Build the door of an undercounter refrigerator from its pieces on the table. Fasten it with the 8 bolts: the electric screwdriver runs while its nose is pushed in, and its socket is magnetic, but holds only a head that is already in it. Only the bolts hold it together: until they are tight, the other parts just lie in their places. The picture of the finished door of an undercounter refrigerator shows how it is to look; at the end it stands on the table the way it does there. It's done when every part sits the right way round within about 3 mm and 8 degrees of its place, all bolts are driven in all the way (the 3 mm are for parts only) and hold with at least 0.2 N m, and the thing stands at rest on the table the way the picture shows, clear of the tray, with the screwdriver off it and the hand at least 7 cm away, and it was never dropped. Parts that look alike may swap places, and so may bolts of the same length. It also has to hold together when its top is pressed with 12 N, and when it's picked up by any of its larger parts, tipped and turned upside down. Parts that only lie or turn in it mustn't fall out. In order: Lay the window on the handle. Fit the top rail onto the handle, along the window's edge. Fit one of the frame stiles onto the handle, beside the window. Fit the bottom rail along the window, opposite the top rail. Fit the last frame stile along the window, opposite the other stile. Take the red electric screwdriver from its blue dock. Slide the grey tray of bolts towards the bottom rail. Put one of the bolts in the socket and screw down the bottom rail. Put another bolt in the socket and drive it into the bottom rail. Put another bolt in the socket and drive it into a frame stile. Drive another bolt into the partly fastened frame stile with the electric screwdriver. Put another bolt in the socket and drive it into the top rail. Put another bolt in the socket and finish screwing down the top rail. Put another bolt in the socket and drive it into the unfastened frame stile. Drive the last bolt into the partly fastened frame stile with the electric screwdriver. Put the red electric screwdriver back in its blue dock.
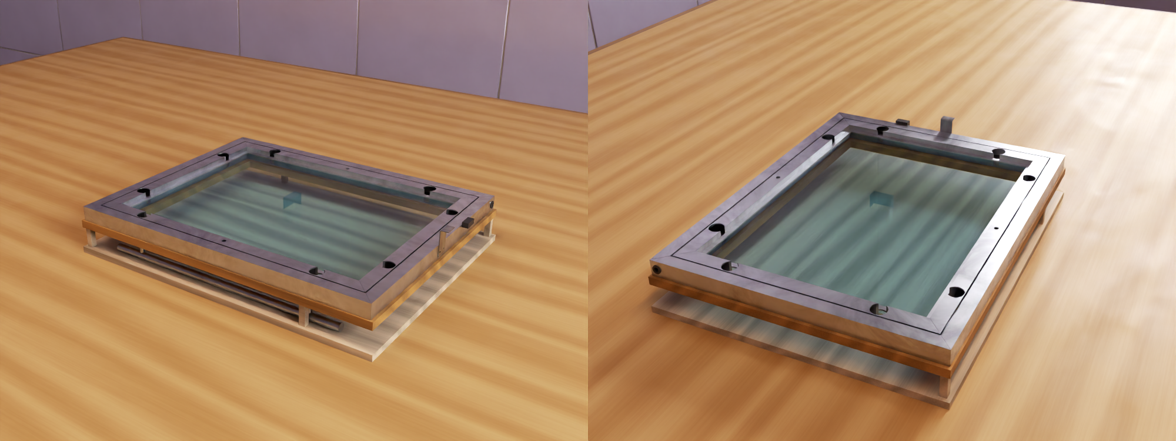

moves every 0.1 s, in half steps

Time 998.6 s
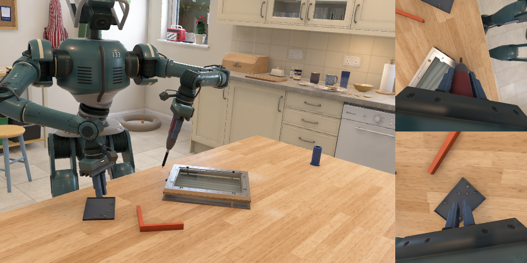C516 R429638528513599498455504411010e349570543 L481602590478598502472492596035e523554658

R478508460504528520500 L519490555496518471500
R482518468503522516500 L517498549496516474500
R487532479502516511500 L515508541498514480500
R491538490501510507500 L510516526499510487500
R496532496 L505520512500504494500e501498507
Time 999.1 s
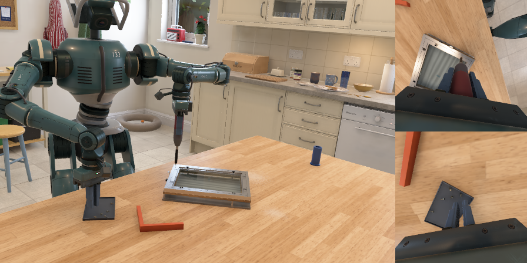C516 R425644521500600500440500420010e355571543 L485603601499600500484500599035e525553666

R499520499e503506503 L501518504
Le500500500
R501498499e501494501
Le499506499
hold
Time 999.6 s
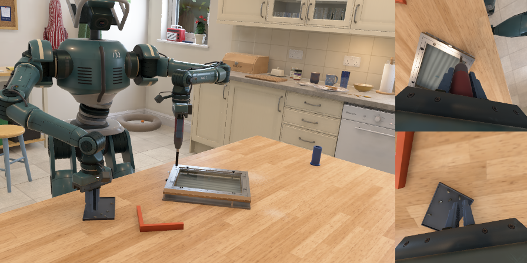C516 R425646520500600500440500420010e356572544 L485606601500600500485500599035e525552666

hold
hold
hold
hold
hold
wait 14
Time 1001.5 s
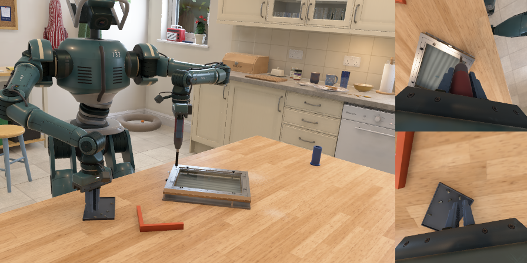C516 R425646520500600500440500420010e356572544 L485606602500600500485500599035e525553666

hold
hold
hold
hold
hold
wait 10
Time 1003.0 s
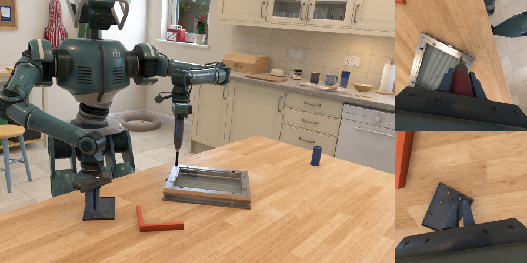C516 R425646520500600500440500420010e356572544 L485606602500600500485500599035e525553666

hold
hold
hold
hold
hold
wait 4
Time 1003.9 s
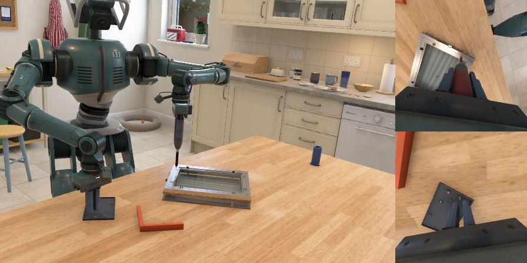C516 R425646520500600500440500420010e356572544 L485606602500600500485500599035e525553666

hold
R500500500500500500490
R500502500500504500500
R501502499500510500500
R504502496500518500500
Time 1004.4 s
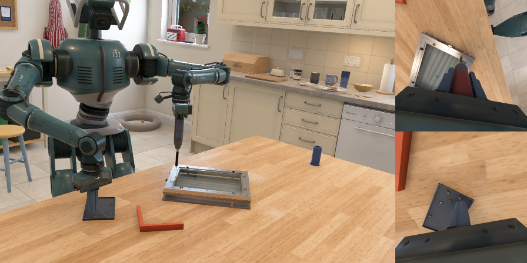C516 R425647520500600500436500423000e356572544 L485606602500600500485500599035e525553666

R506500492500524500500
R506500489500530500500
R506500489500534500500
R506502492500534500500
R506502492500534500500
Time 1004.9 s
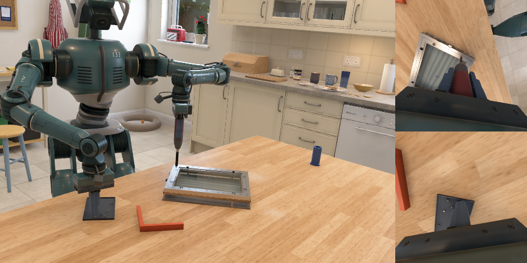C516 R427647518500600500417500444000e359573545 L485606602500600500485500599035e525553666

R505502490500534500500
R505502490499534499500
R506502492499532499500
R506502492500528500500
R505502493500520500500
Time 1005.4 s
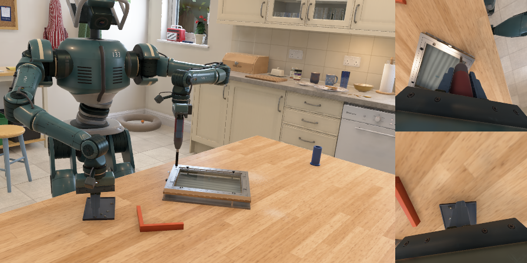C516 R428647515500600500405500470000e361573545 L485606602500600500485500599035e525553666

R500506497500512500500
R499508499500506500500
R499510499
R500510500
R500510500
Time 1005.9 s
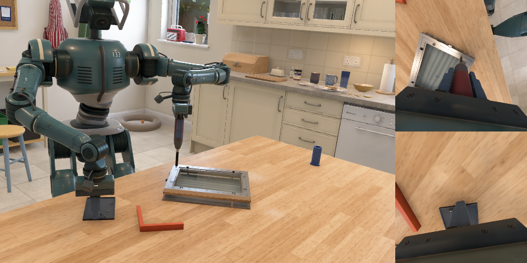C516 R428650515500600500403500474000e362575546 L485606602500600500485500599035e525553666

R501510501
R501508501
R500506500
R500506500
R500500500
hold
